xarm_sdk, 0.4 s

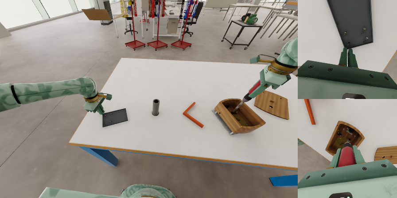R 565 -456 966, 1 2 -100, 87 -50 0, 35. L 494 328 797, 0 0 -100, -99 12 0, 5. Base. Head 6 48. Camera 175 8 1298, 67 6 -74, 10 -100 0
right.set_servo_cartesian([565.0, -456.5, 966.1, 179.8, -1.2, 60.3])
right.set_gripper_position(269)
left.set_servo_cartesian([494.3, 327.8, 797.1, -179.9, 0.2, -97.0])
left.set_gripper_position(36)
base.move(0.0, 0.0, 0.0)
head.move(5.5, 47.7)

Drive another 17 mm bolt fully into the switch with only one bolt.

right.set_servo_cartesian([565.5, -456.4, 960.6, 179.9, -1.1, 60.3])
right.set_gripper_position(188)
left.set_servo_cartesian([494.7, 327.4, 797.1, -180.0, 0.3, -97.0])
left.set_gripper_position(57)
